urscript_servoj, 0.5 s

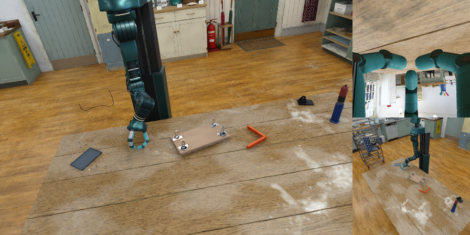R joints -28 -17 119 -36 -107 -18, 369 20 74, 65 -8 -75, 53 76 38, 15, tips 0 -16 137, 13 8 137, -14 8 136. Torso joints 715. Base. Camera 1237 426 870, -81 -16 -56, -12 99 -11
servoj([-0.4807, -0.2930, 2.0849, -0.6234, -1.8655, -0.3157])
rq_move(229)
set_thumb([0.000, -0.016, 0.137])
set_index([0.013, 0.008, 0.137])
set_middle([-0.014, 0.008, 0.136])
set_torso([0.715])
set_base([0.000, 0.000, 0.0000])

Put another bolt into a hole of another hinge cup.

servoj([-0.2972, -0.2104, 1.8860, -1.0074, -1.6339, -0.9751])
set_base([0.000, 0.000, -0.0002])
